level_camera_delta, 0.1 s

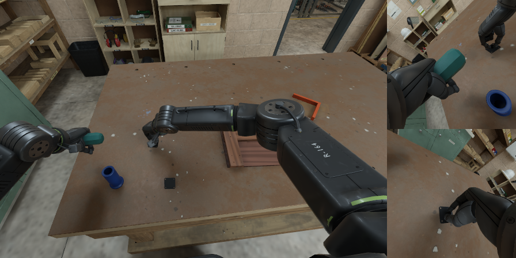R -157 550 411, -1 100 0, -78 -1 62, 0, tips 13 31 103, 14 49 104, 5 37 56, -8 35 50, -18 34 45. L -326 470 321, 9 100 1, 0 1 -100, 0, tips 13 -37 98, 18 -21 93, 5 -35 65, -8 -31 63, -19 -31 61. Base. Camera 596, 0 76 65, 100 0 0

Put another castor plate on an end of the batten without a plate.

R541481516500520500500t500502499i501497499m500500500r500500500l500500500 L500499500500500501500t510486495i503518482m500499497r500498492l501498489 B500500500
